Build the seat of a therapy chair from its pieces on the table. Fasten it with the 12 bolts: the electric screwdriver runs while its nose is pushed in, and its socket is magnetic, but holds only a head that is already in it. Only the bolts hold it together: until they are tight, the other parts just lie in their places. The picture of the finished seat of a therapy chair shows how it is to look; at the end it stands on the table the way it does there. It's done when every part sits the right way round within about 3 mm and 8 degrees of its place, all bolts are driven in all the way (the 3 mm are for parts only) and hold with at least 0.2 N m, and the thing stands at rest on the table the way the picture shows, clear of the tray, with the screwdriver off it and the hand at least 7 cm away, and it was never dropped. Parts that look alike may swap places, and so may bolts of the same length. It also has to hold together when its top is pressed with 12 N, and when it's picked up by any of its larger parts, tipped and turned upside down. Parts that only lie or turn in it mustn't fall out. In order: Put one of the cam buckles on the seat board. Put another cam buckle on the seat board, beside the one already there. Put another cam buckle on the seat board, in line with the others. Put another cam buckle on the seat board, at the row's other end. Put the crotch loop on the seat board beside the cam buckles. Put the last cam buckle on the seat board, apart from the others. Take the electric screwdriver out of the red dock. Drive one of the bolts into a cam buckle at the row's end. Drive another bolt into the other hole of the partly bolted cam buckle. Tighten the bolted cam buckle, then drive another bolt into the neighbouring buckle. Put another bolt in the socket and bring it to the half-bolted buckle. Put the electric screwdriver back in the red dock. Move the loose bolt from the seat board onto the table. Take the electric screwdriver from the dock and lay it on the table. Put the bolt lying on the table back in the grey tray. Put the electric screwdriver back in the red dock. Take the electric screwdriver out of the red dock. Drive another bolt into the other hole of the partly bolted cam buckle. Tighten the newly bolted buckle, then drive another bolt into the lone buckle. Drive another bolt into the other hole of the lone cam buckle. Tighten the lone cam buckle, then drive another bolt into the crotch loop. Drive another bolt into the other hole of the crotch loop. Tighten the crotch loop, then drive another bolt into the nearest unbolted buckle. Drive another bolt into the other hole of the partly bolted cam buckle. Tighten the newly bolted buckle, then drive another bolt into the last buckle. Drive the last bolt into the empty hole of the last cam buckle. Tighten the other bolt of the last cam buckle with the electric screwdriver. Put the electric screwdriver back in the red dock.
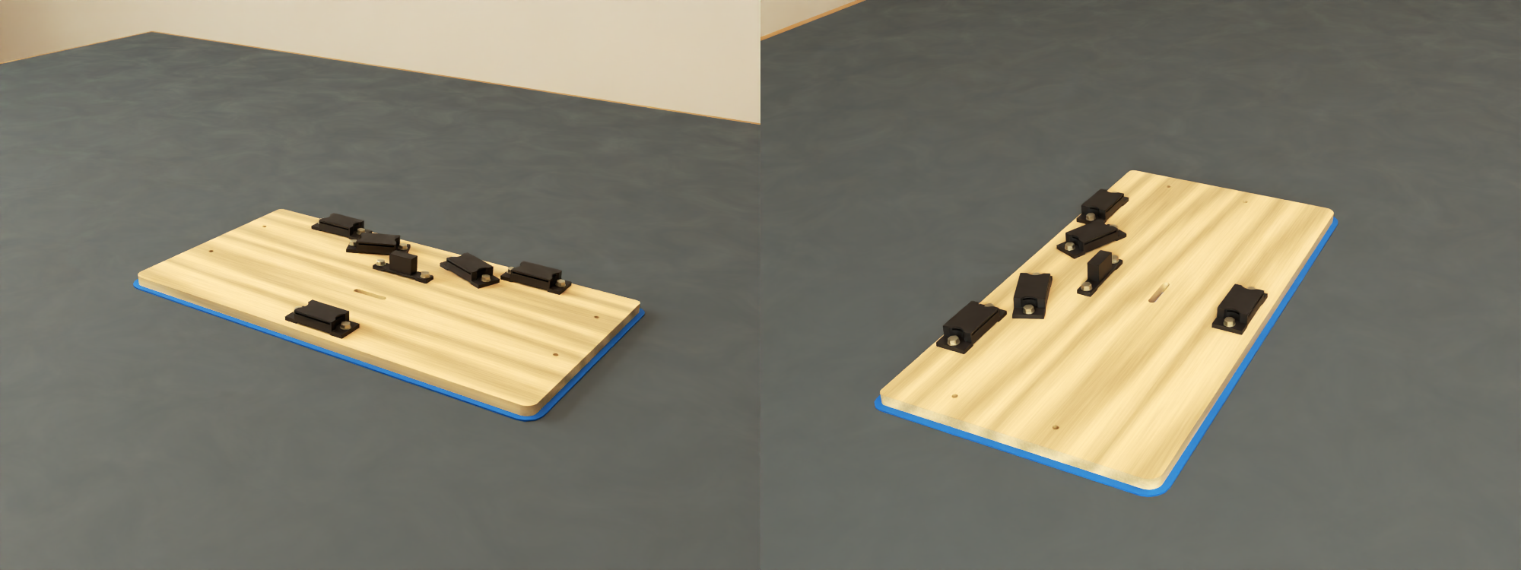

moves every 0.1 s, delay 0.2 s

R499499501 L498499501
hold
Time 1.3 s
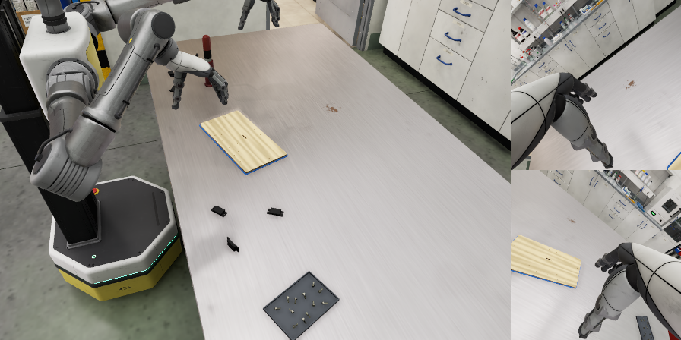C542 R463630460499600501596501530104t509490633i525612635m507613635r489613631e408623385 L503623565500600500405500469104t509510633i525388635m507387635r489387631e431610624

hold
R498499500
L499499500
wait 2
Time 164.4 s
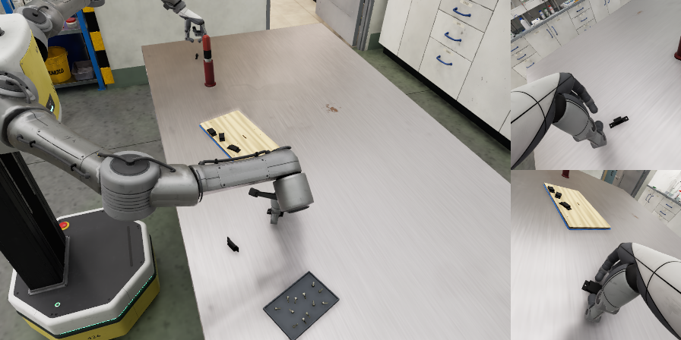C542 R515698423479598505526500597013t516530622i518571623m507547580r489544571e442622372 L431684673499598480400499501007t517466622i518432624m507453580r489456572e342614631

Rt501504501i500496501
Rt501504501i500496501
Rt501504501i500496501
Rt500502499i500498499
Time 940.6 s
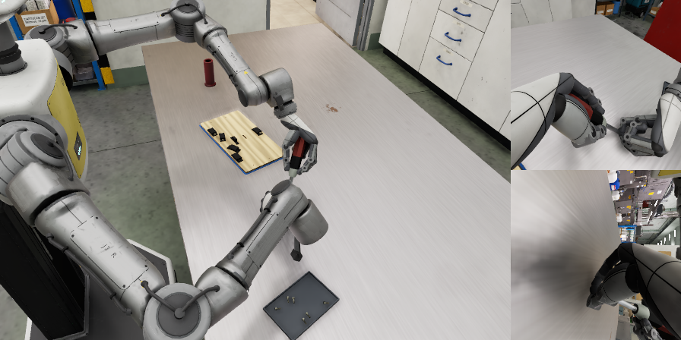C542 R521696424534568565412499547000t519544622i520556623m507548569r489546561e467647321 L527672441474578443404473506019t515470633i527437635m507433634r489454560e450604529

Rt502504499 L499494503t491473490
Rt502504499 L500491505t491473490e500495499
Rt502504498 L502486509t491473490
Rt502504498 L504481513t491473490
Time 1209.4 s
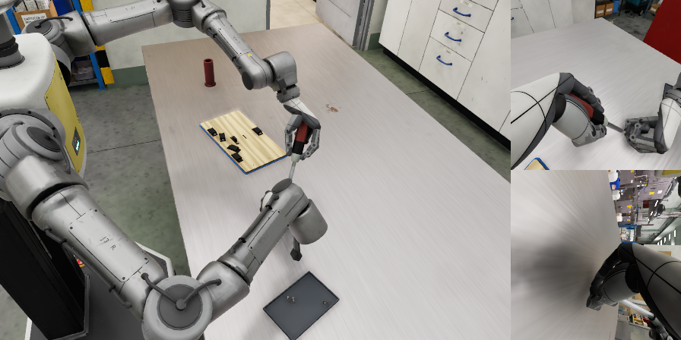C542 R521696425535567565412500547000t519544622i520555623m507548570r489546562e468642321 L529664447473580446404472507019t515470634i526434635m508434635r489453560e450593529

Rt498504499 Lt494469488
Rt498504498 Lt494469488
Rt498504498 Lt494469488
Rt498504498 Lt494469488
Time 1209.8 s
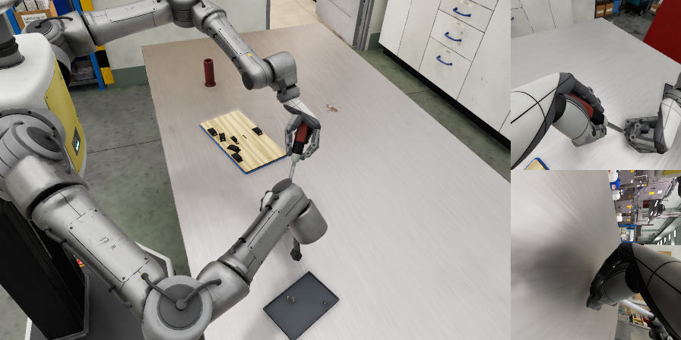C542 R521696425535567565412500547000t519544622i520555623m507548570r489546562e468642321 L529664447473580446404472507019t515470634i526434635m508434635r489453560e450593529

Rt498504499 Lt494469488
Rt498504499 Lt494469488
Rt498504499 Lt494469488
Rt498503498 Lt494469488
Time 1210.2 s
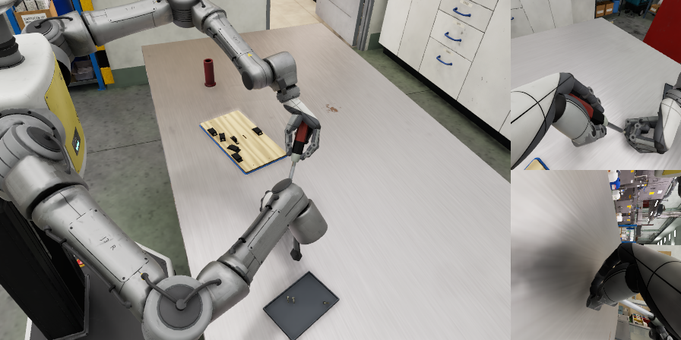C542 R521696425535567565412500547000t519544622i520555623m507548570r489546562e468642321 L529664447473580446404472507019t515470634i526434635m508434635r489453560e450593529

Rt498503498 Lt494469488
Rt498503498 Lt494469488
Rt498504499 Lt495469488
Rt498504499 Lt495469488
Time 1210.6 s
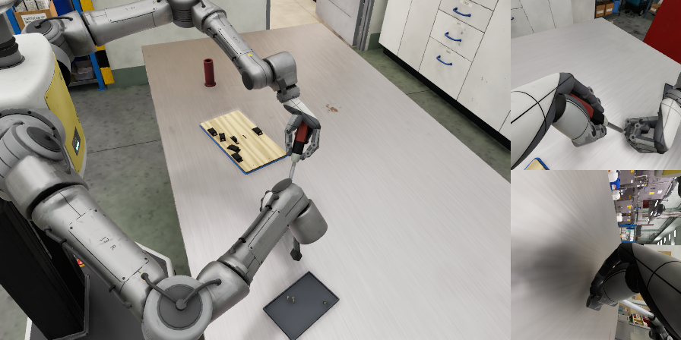C542 R521696425535567565412500547000t519544622i520555623m507548570r489546562e468642321 L529664447473580446404472507019t515470634i526434635m508434635r489453560e450593529

Rt498504499 Lt495469488
Rt498504498 Lt495469488
Rt498504498 Lt495469488
Rt498504498 Lt495469488
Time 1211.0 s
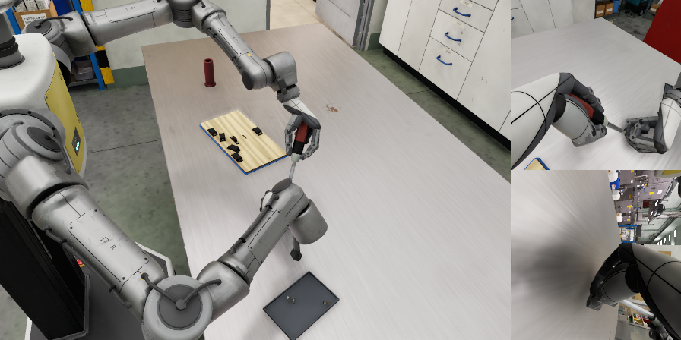C542 R521696425535567565412500547000t519544622i520555623m507548570r489546562e468642321 L529664447473580446404472507019t515470634i526434635m508434635r489453560e450593529

Rt498504499 Lt495469488
Rt498504499 Lt495469488
Rt498504498 Lt495469488
Rt498503498 Lt495469488
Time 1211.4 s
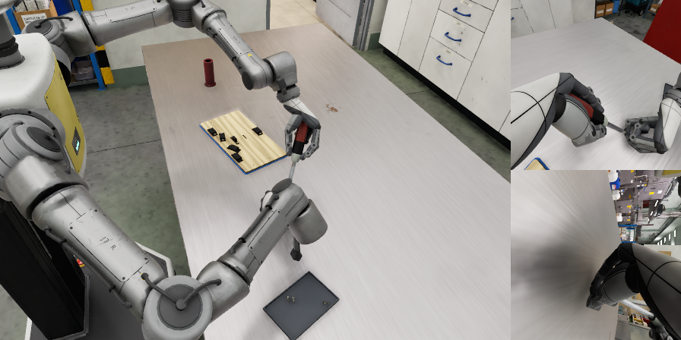C542 R521696425535567565412500547000t519544622i520555623m507548570r489546562e468642321 L529664447473580446404472507019t515470634i526434635m508434635r489453560e450593529

Rt498503498 L498500500t495469488m499512494
Rt498504499 L497505497t495469488
Rt498504499 L497510494t495469488e504506492
R499499501t498504499 L497512493t495469488
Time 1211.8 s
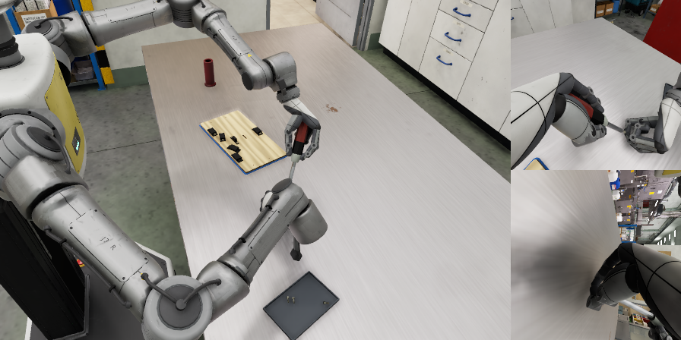C542 R521696425535567565412500547000t519544622i520555623m507548570r489546562e468642321 L528666446473580446404472507019t515470634i526434635m508434635r489453560e450593529

Rt498504498 L497510494t495469488
Rt498503498 L498505496t495469488
R498498501t498503498 L497503497t495469488
Rt498504499 L497503497t495469488
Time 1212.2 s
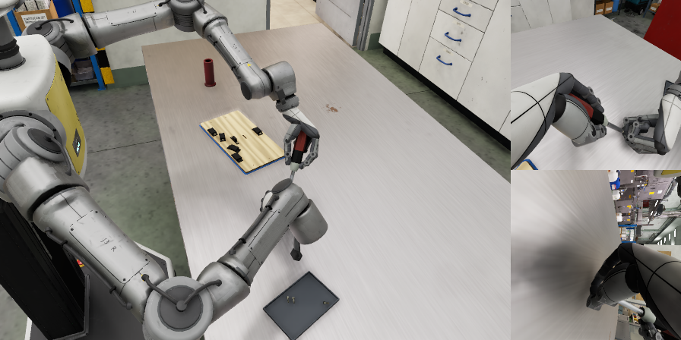C542 R521696425535567565412500547000t519544622i520555623m507548570r489546562e468643321 L528670443473580446404472507019t515470634i526434635m508434635r489453560e451595526

Rt498504499 L497503497t495469488
R499499500t498504499 L497502498t495469488
Rt498504498 L496502498t495469488
Rt498504498 L496502497t495469488
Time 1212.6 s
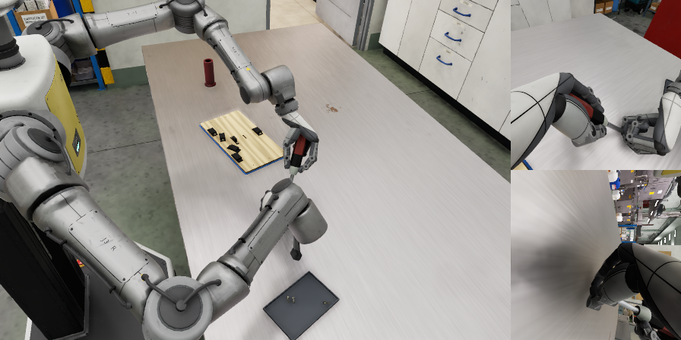C542 R521696425535567565412500547000t519544622i520555623m507548570r489546562e468643321 L527672442473580447404472507019t515470634i526434635m508434635r489453560e451596525

Rt498504498 L497502497t495469488
Rt498504499 L497503497t495469488
Rt498504499 L497503497t496469488
Rt498504499 L497503497t496469488
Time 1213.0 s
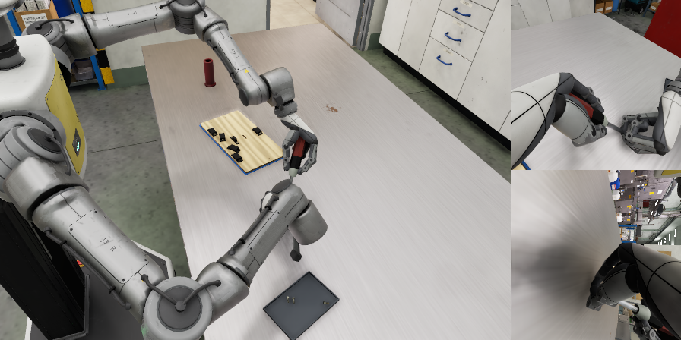C542 R521696424535568565412500547000t519544622i520555623m507548570r489546562e468643320 L527673441473580447404472507019t515470634i526434635m508434635r489453560e452596525

Rt498504498 L497503497t496469488
Rt498504498 Lt496469488
Rt498504498 Lt496469488
Rt498504499 L497500499t496469488
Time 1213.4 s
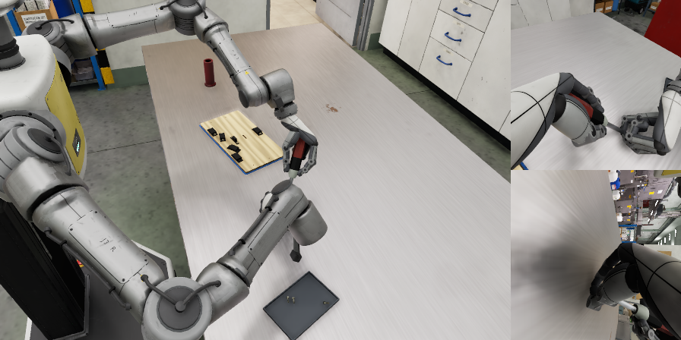C542 R521697424535568565412500547000t518543622i520555623m507548570r489546562e468643320 L527674441473580447404472507019t515470634i526434635m508434634r489453560e452597525

Rt498504499 L497499500t496469488
Rt498504499 L498498501t496469488
Rt498504499 L498497501t496469488
Rt498504498 L499497502t496469488
Rt498504498 L499496502t496469488
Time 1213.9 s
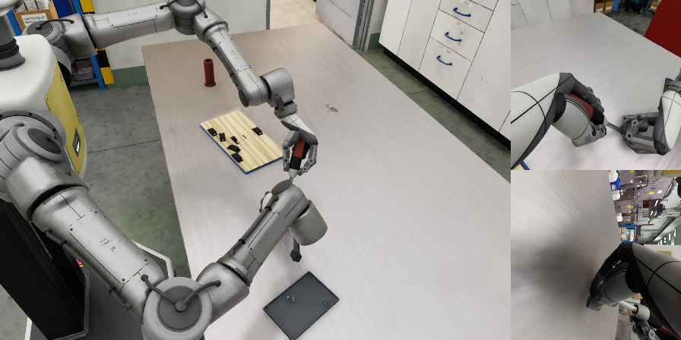C542 R521696424535568565412500547000t518543622i520555623m507548570r489546562e468643320 L527673441473580447404472507019t515470634i526434635m508434634r489453560e452596525

Rt498504498 L499494504t496469488
Rt498504499 L500491506t496469488
Rt498504499 L502485510t496469488e499496502
Rt498504499 L504480513t496469488
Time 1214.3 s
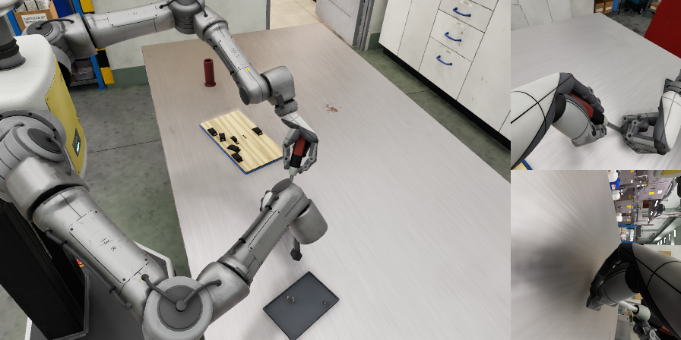C542 R521696425535567565412500547000t519544622i520555623m507548570r489546562e468643321 L527672443473580446404472507019t515470634i526434635m508434635r489453560e451596526

Rt498504498 L505475517t496469488
Rt498504498 L506473518t496469488
Rt498504498 L505477516t496469488
Rt498504498 L503484511t496469488
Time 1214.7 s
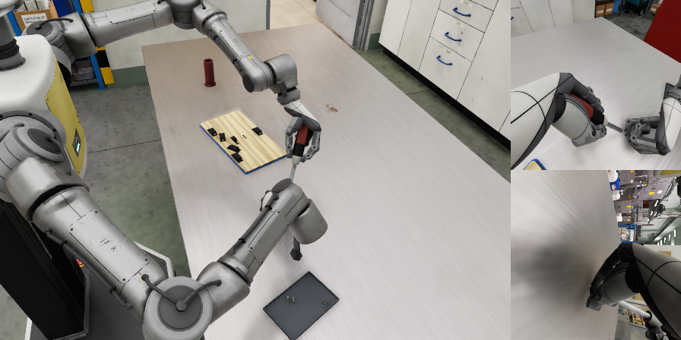C542 R521696425535567565412500547000t519544622i520555623m507548570r489546562e468643321 L530663449473580446404473507019t515470634i526434635m508434635r489453560e449592530

Rt498504498 L501491505t496469488
Rt498504499 Lt496469488
Rt498504499 Lt496469488
Rt498504499 Lt496469488
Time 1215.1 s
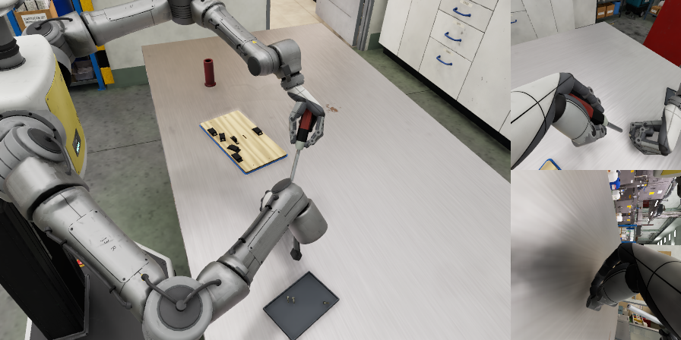C542 R521696425535567565412500547000t519543622i520555623m507548570r489546562e468643321 L532658452473580446404472507019t515470634i526434635m508434635r489453560e448591531

Rt498504498 Lt496469488
Rt498504498 Lt496469488
Rt498504498 Lt497469488
Rt498504498 Lt497469488
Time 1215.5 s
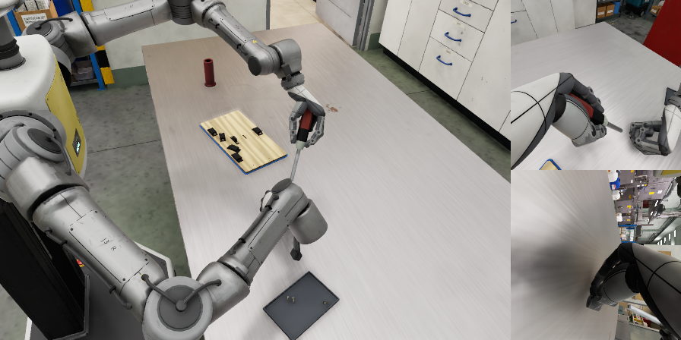C542 R521696425535567565412500547000t519544622i520555623m507548570r489546562e468643321 L532658452473580446404472507019t515470634i526434635m508434635r489453560e448591531

Rt498504498 Lt497469488
Rt498504498 Lt497469488
Rt498504499 L498498501t497469488
Rt498504499 Lt497469488
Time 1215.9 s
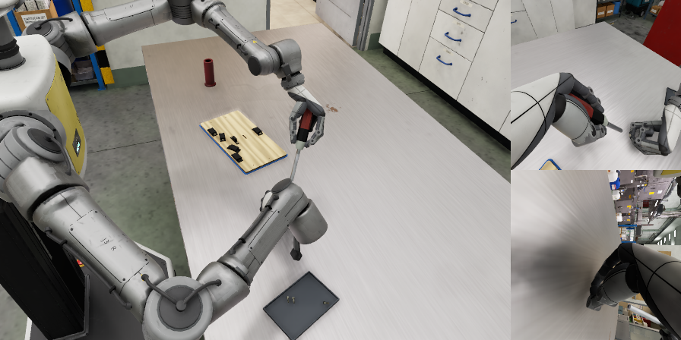C542 R521696425535567565412500547000t519543622i520555623m507548570r489546562e468643321 L532658452473580446404472507019t515470634i526434635m508434635r489453560e448591531

Rt498504499 Lt497469488
Rt498504498 Lt497469488
Rt498504498 Lt497469488
Rt498504498 Lt497469488
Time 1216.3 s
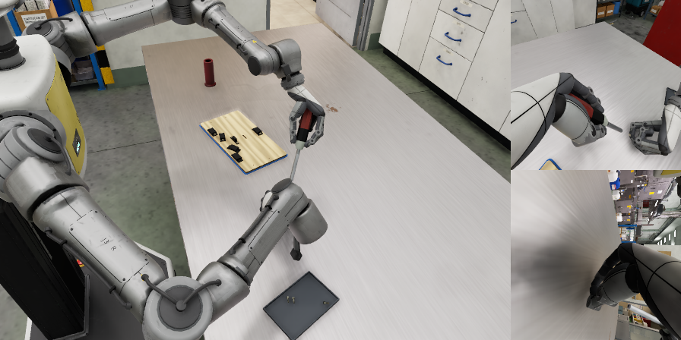C542 R521696425535567565412500547000t519544622i520555623m507548570r489546562e468643321 L531658452473580446404472507019t515470634i526434635m508434635r489453560e448591531

Rt498504498 Lt497469488
Rt498504498 Lt497469488
Rt498504498 Lt497469488
Rt498504499 Lt497469488
Rt498504499 Lt497469488
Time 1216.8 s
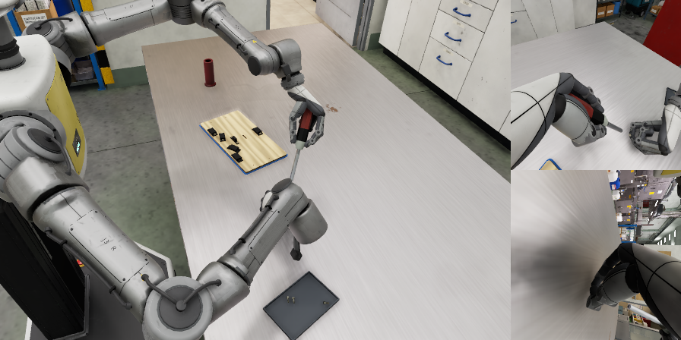C542 R521696425535567565412500547000t518543622i520555623m507548570r489546562e468643321 L531658452473580446404472507019t515470634i526434635m508434635r489453560e448591531

Rt498504499 Lt497469488
Rt498504498 Lt497469489
Rt498504498 Lt497469489
Rt498504498 Lt497469488
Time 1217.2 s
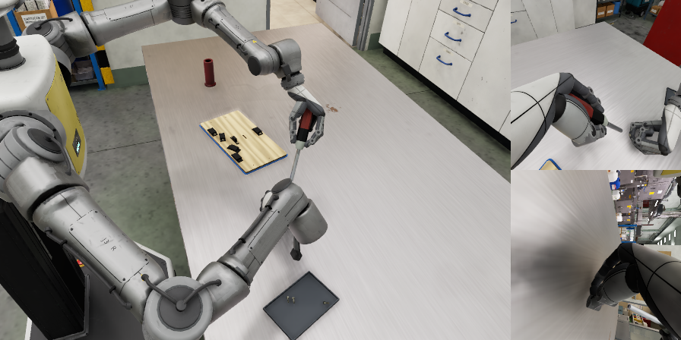C542 R521696425535567565412500547000t519544622i520555623m507548570r489546562e468643321 L531658452473580446404472507019t515470634i526434635m508434635r489453560e448591531

Rt498504498 Lt497469488
Rt498504498 Lt497469488
Rt498504498 Lt497469488
Rt498504499 Lt497469488
Rt498504499 Lt497469488
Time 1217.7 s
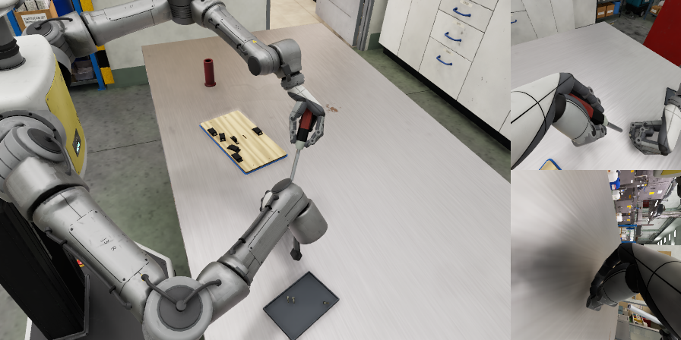C542 R521696425535567565412500547000t518543622i520555623m507548570r489546562e468643321 L531658452473580446404472507019t515470634i526434635m508434635r489453560e448591531

Rt498504499 Lt497469488
Rt498504498 Lt498469488
Rt498504498 Lt498469488
Rt498504498 Lt498469488
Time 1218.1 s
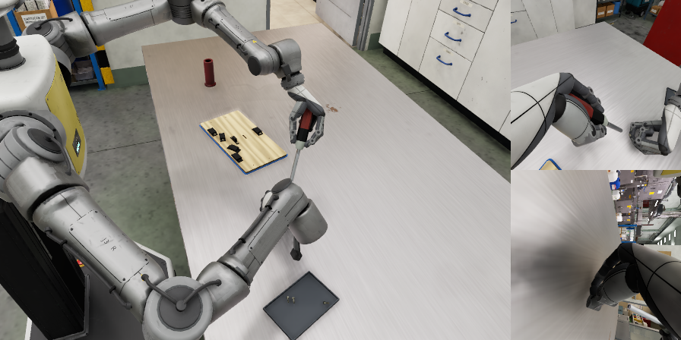C542 R521696425535567565412500547000t518544622i520555623m507548570r489546562e468643321 L531658452473580446404472507019t515470634i526434635m508434635r489453560e448591531

Rt498504498 Lt498469488
Rt498504498 Lt498469488
Rt498504498 Lt498469488
Rt498504499 Lt498469488
Rt498504499 Lt498469488
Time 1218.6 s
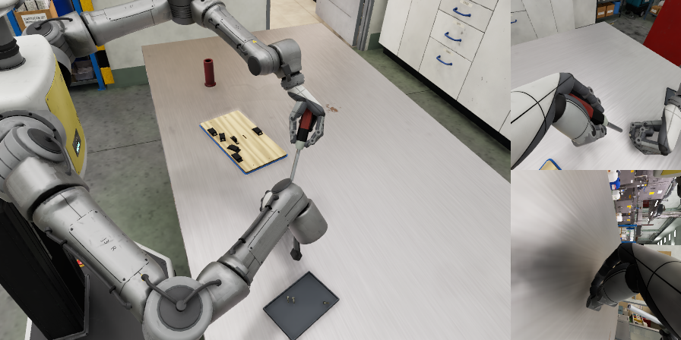C542 R521696425535567565412500547000t518543622i520555623m507548570r489546562e468643321 L531658452473580446404472507019t515470634i526434635m508434635r489453560e448591531

Rt498504499 Lt498469488
Rt498504498 Lt498469488
Rt498504498 Lt498469488
Rt498504498 Lt498469488
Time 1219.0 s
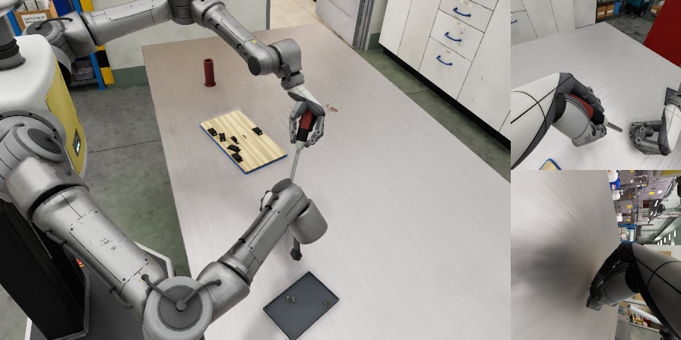C542 R521696425535567565412500547000t518544622i520555623m507548570r489546562e468643321 L531658452473580446404472507019t515470634i526434635m508434635r489453560e448591531

Rt498504498 Lt498469488
Rt498504498 Lt498469488
Rt498504498 Lt498469488
Rt498504499 Lt498469488
Rt498504499 Lt498469488
Rt498504499 Lt498469488
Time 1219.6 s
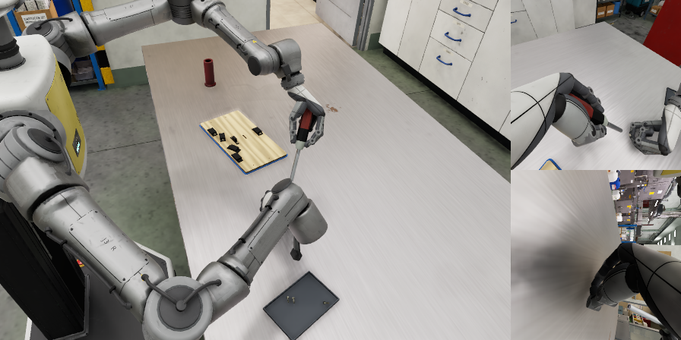C542 R521696425535567565412500547000t518543622i520555623m507548570r489546562e468643321 L531658452473580446404472507019t515470634i526434635m508434635r489453560e448591531

Rt498504498 Lt498469488
Rt498504498i501496497 Lt498469488
Rt498504498 Lt498469488m498512495
Rt498504498 Lt498469488
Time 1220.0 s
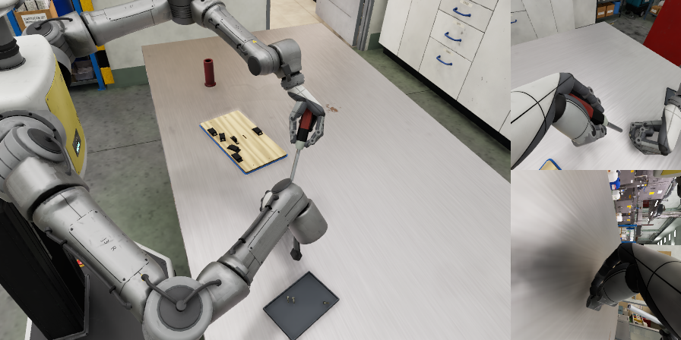C542 R521696425535567565412500547000t518544622i520555623m507548570r489546562e468643321 L531658452473580446404472507019t515470634i526434635m508434635r489453560e448591531

Rt498504499 Lt498469488m499512495
Rt498504499 Lt498469489
Rt498504499 Lt498469489
Rt498503499 Lt498469489
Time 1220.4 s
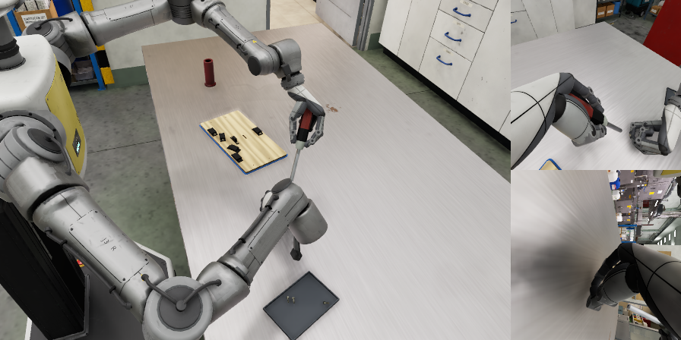C542 R521696425535567565412500547000t519544622i521555623m507548570r489546562e468643321 L531658452473580446404472507019t515469634i526434635m507434635r489453560e448591531

Rt498503499 Lt498469489
Rt498503499 Lt498469488
Rt498503499 Lt498469488
Rt498503499 Lt498469488
Rt498503499 Lt498469489
Rt498503499 Lt498469489
Rt498503499 Lt498469488
Rt498503499 Lt498469488
Rt498503499 Lt498469488
Rt498503499 Lt498469488
Rt498503499 Lt498469488
Rt498503499 Lt498469488
Rt498503499 Lt498469488
Rt498503499 Lt498469488
Rt498503499 Lt498469488
Rt498503499 Lt498469488
Rt498503499 Lt498469488
Rt498503499 Lt498469488
Rt498503499 Lt498469488
Rt498503499 Lt498469488
Rt498503499 Lt498469488
Rt498503499 Lt498469488
Rt498503499 Lt498469488
Rt498503499 Lt498469488
Rt498503499 Lt498469488
Rt498503499 Lt498469488
Rt498503499 Lt498469488
Rt498503499 Lt498469488
Rt498503499 Lt498469488
Rt498503499i500496498 Lt498469488
Rt498503499 Lt498469488
Rt498503499 Lt498469488
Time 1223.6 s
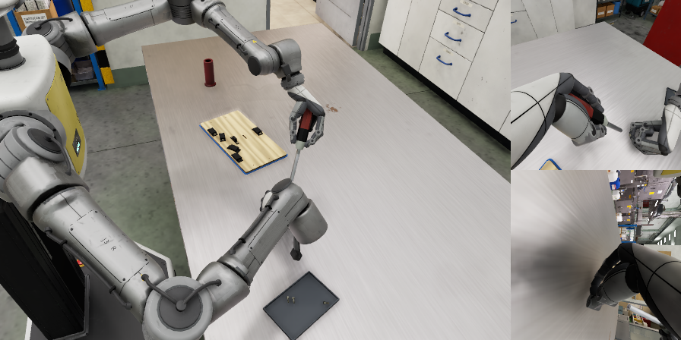C542 R521696425535567565412500547000t519544622i520555623m507548570r489546562e468643321 L531658452473580446404472507019t515469634i526434635m507434635r489453560e448591531

Rt499503499 Lt498469488
Rt499504499 Lt498469488
Rt498504499 Lt498469488
Rt498503498 L497500499t498469488
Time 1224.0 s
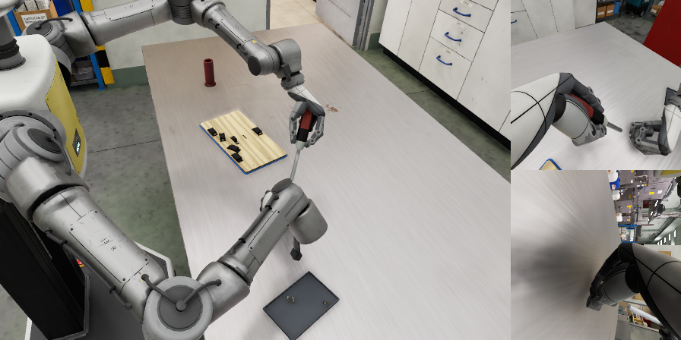C542 R521696425535567565412500547000t519544622i520555623m507548570r489546562e468643321 L531658452473580446404472507019t515469634i526434635m507434635r489453560e448591531

Rt498503498 L496503496t498469488
Rt498503498 L495508493t498469488e504503494
Rt498504499 L494514490t498469488
Rt498504499 L493514489t498469488
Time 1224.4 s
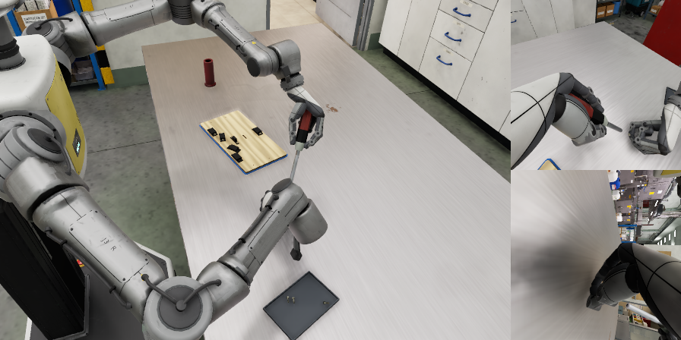C542 R521696425535567565412500547000t519543622i520555623m507548570r489546562e468643321 L531659451473580446404472507019t515469634i526434635m507434635r489453560e449591530

Rt498504499 L494510492t498469488
Rt498504498 L496505496t498469488
Rt498503498 L497501499t498469488
Rt498503498 Lt498469488
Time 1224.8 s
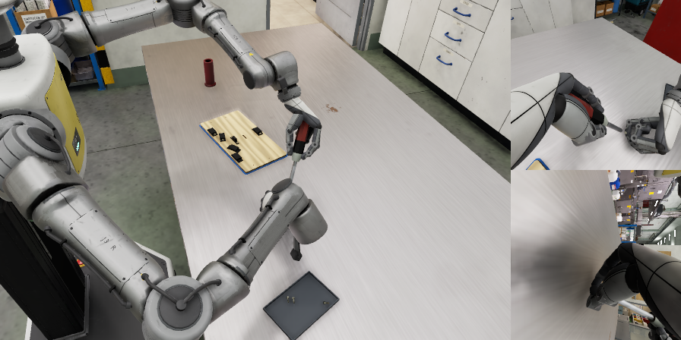C542 R521696425535567565412500547000t519544622i520555623m507548570r489546562e468643321 L529665447473580446404472507019t515469634i526434635m507434635r489453560e450593528

Rt498504499 Lt498469488
Rt498504499 Lt498469488
Rt498504499 Lt498469488
Rt498504498 Lt498469488
